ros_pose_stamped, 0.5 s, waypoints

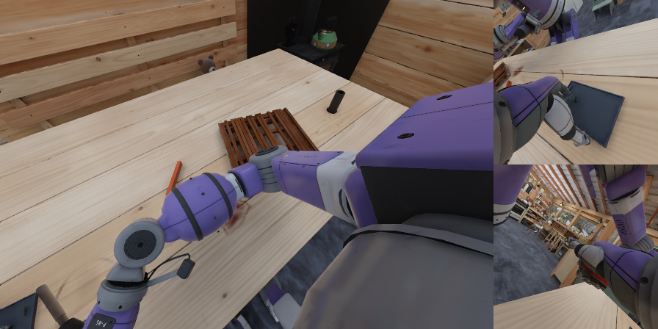R 174 202 92, -37 46 -81, -53 61 59, 0, tips 67 94 80, 21 33 69, 5 34 69, -11 32 66. L 435 433 23, 9 10 -99, 68 72 13, 52, tips 15 -1 125, 14 -93 125, 6 -44 74, -10 -40 66. Base. Head -38 55. Camera 159 -45 487, 46 -36 -82, -62 -79 0
right_pose: {position: {x: 0.1743, y: 0.2015, z: 0.0915}, orientation: {x: 0.327, y: -0.893, z: -0.293, w: 0.099}}
right_gripper: {position: 0.0000}
right_thumb: {thumb_x: 0.0674, thumb_y: 0.0938, thumb_z: 0.0795}
right_index: {index_x: 0.0214, index_y: 0.0329, index_z: 0.0686}
right_middle: {middle_x: 0.0048, middle_y: 0.0336, middle_z: 0.0692}
right_ring: {ring_x: -0.0112, ring_y: 0.0325, ring_z: 0.0656}
left_pose: {position: {x: 0.4349, y: 0.4327, z: 0.0230}, orientation: {x: 0.366, y: 0.928, z: 0.064, w: 0.021}}
left_gripper: {position: 0.0523}
left_thumb: {thumb_x: 0.0152, thumb_y: -0.0010, thumb_z: 0.1246}
left_index: {index_x: 0.0145, index_y: -0.0931, index_z: 0.1251}
left_middle: {middle_x: 0.0060, middle_y: -0.0436, middle_z: 0.0740}
left_ring: {ring_x: -0.0103, ring_y: -0.0399, ring_z: 0.0664}
base: {forward: 0.0000, left: 0.0000, turn_left: 0.000}
head: {pan: -0.664, tilt: 0.953}

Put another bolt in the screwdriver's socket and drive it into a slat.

right_pose: {position: {x: 0.1749, y: 0.2013, z: 0.0921}, orientation: {x: 0.328, y: -0.893, z: -0.291, w: 0.097}}
right_thumb: {thumb_x: 0.0636, thumb_y: 0.0962, thumb_z: 0.0794}
right_index: {index_x: 0.0214, index_y: 0.0331, index_z: 0.0640}
right_middle: {middle_x: 0.0056, middle_y: 0.0369, middle_z: 0.0616}
right_ring: {ring_x: -0.0113, ring_y: 0.0361, ring_z: 0.0595}
left_pose: {position: {x: 0.4294, y: 0.4461, z: 0.0223}, orientation: {x: 0.367, y: 0.928, z: 0.068, w: 0.022}}
left_gripper: {position: 0.0518}
left_thumb: {thumb_x: 0.0159, thumb_y: -0.0011, thumb_z: 0.1245}
left_index: {index_x: 0.0155, index_y: -0.0911, index_z: 0.1261}
left_middle: {middle_x: 0.0060, middle_y: -0.0436, middle_z: 0.0741}
base: {forward: -0.0001, left: 0.0000, turn_left: 0.000}
